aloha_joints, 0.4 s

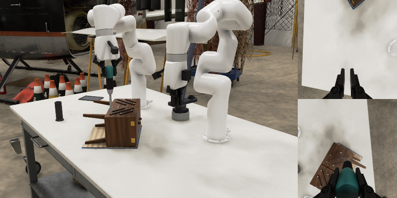R joints 14 22 36 75 -6 77 145, 493 90 354, 2 20 -98, 99 -13 0, 36. L joints -18 -26 2 133 1 73 89, 393 425 281, 1 0 -100, -96 -27 -1, 12. Camera 1191 1366 635, -56 -78 -27, -81 58 -2
[-0.312, -0.453, 0.030, 2.323, 0.011, 1.268, 1.558, 0.14, 0.248, 0.382, 0.627, 1.308, -0.101, 1.353, 2.531, 0.41]

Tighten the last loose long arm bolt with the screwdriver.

[-0.312, -0.453, 0.030, 2.323, 0.011, 1.268, 1.558, 0.14, 0.246, 0.382, 0.625, 1.335, -0.101, 1.337, 2.532, 0.30]
